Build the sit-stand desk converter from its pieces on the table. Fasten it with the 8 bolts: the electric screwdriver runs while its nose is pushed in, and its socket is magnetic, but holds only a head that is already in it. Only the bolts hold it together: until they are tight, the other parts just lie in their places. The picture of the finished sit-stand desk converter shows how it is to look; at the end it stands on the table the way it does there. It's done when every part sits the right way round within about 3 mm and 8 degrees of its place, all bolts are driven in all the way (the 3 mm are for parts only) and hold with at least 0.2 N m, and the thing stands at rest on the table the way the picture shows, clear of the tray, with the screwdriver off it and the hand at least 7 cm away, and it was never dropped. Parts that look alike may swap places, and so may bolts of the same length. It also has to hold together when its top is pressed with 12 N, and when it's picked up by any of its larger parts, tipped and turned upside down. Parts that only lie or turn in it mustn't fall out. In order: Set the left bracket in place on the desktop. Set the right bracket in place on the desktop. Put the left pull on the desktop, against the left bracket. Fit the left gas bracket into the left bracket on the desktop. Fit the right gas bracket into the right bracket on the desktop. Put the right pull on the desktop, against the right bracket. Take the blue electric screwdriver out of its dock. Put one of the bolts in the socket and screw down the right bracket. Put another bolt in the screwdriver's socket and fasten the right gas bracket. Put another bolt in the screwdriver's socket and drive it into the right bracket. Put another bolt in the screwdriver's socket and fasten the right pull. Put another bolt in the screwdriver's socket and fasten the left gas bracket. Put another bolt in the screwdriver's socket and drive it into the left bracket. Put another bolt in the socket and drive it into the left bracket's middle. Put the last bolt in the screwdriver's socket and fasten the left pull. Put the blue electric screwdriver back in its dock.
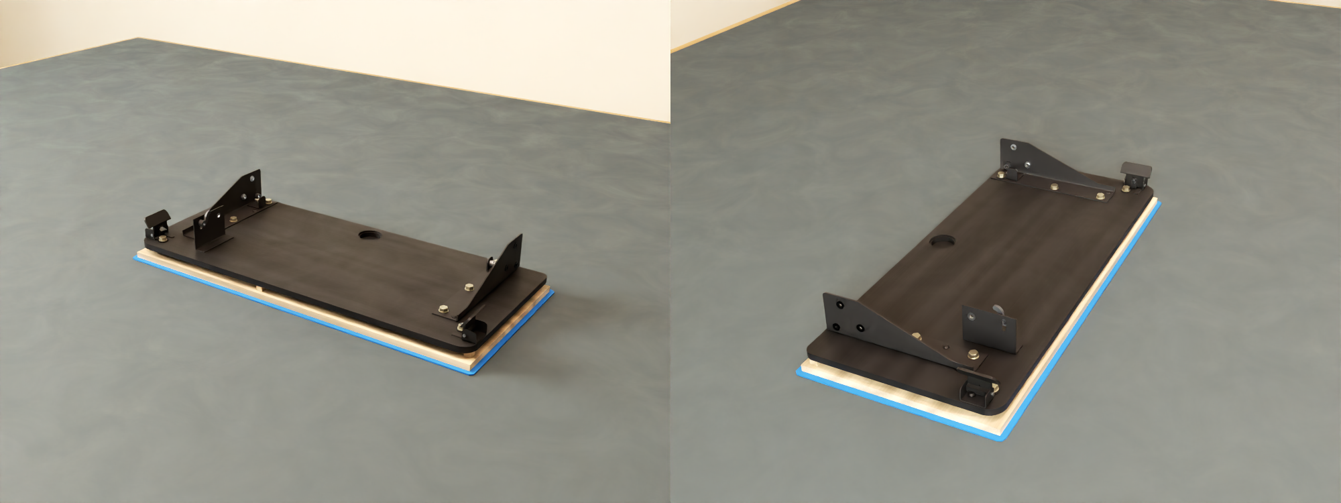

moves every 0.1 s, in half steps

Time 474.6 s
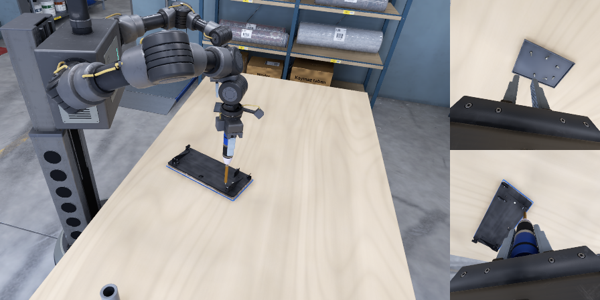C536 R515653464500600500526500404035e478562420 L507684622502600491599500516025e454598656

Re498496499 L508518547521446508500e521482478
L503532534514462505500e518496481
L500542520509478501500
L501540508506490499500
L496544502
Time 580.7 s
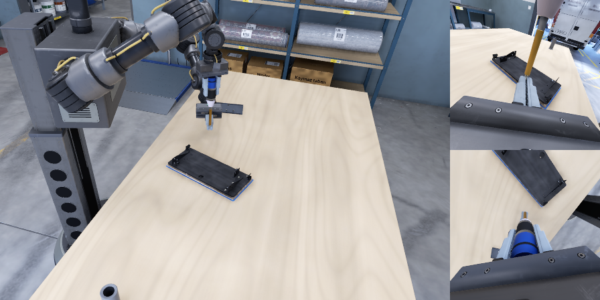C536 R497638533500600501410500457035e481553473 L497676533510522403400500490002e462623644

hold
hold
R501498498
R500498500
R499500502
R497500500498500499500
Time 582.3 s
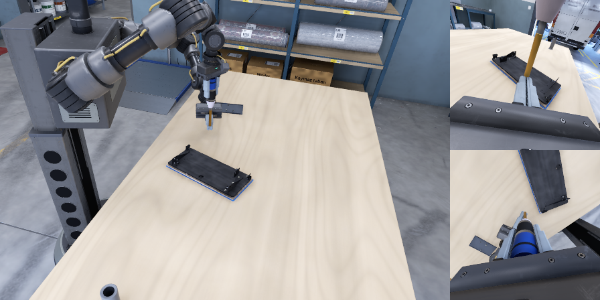C536 R497639532500600500432500427035e479551474 L497676533510522403400500490001e462623644

R500498500500412500500e485482507
R500498500500414500500
R498496499500414500500
R498496499498422499500
R498500499498438499500
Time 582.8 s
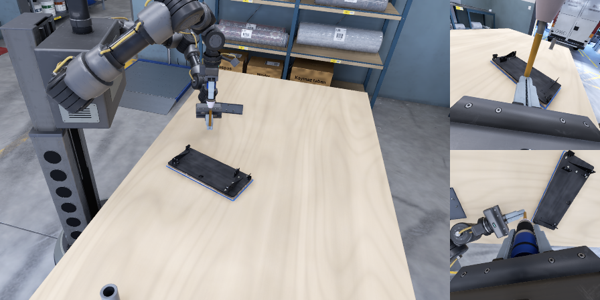C536 R497639532500600500509500400035e476547475 L497676533510522403401500490001e462623644

R500500500500460500500e491490506
R500500500500482500500
R498498499
R498498499
hold
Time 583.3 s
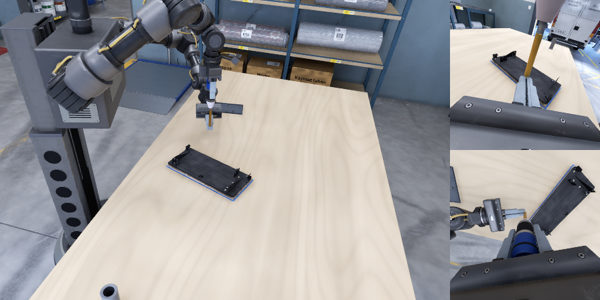C536 R497639532500600500527500404035e475546476 L497676533510522403401500490002e462623644

hold
hold
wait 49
L500500500500500500514
L500500500500500500512
hold
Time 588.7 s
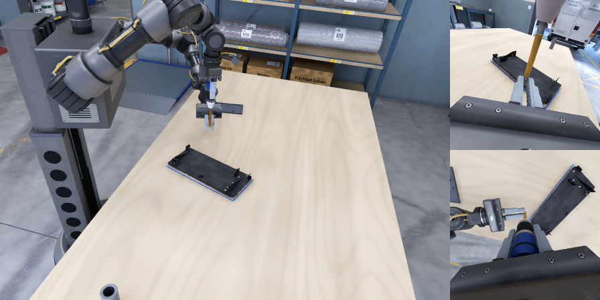C536 R497639532500600500526500404035e475546476 L497676533510522403400500490015e462623644

hold
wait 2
R500496500 L499498502
R500492500 L498498506
R497488498 L497496515
R492486494 L495494524
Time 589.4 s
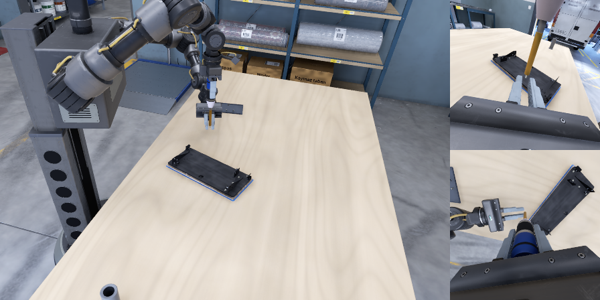C536 R497638532500600500526500404035e475546476 L497676534510522403401500490014e461623646

R484488484 L498492533500498503500
R473492469 L500492542503496510500
R461500452 L501494550504494522504e482474529
R448512438 L503496554507490535500
R439520427e503492434 L508502555511484550500
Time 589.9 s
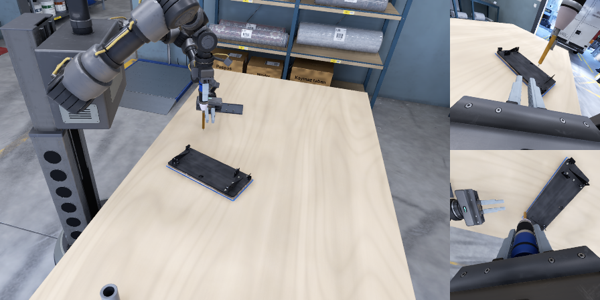C536 R489639523501600501526500404035e474544465 L497675545511527404402486485014e456618653

R436522422 L514504557513478564500
R432526419 L518508560516472573500
R434528423 L517510559517468576500
R441526431e496504450 L518508560517462576500
R449530441 L517508562518458574500
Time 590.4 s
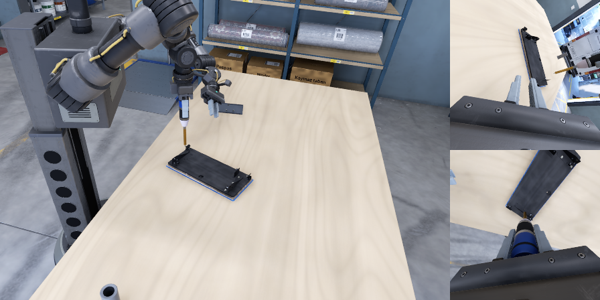C536 R473646503501600501526501404035e475543449 L501677561512546412436436458018e452609658

R461530455 L516506563519456573500
R472528470 L517506562517454572500
R486522482 L519508563517450569503
R496516492 L519510563518446567500e500470500
R498508499 L519508563518444564504
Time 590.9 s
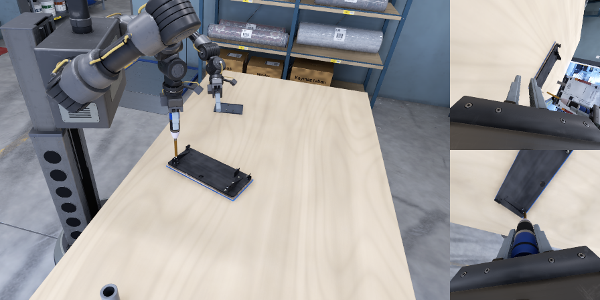C536 R467653496500600501526500404035e477547446 L506679577512565425506424435021e449602660

L519508563517440562500
L519508563518436560500
R500498500 L519508563518434557500
L521506564519432553500e511478488
L519508566518430550505
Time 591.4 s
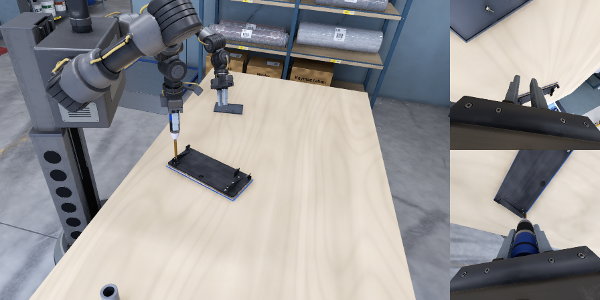C536 R467653496500600500526500404035e478547446 L511681593511581443574455450022e451597659

L516506563519430546503
L516506563518428543500
L515508558518430537500
L514514552517436532500e517492483
Re493496500 L511520543514448525500
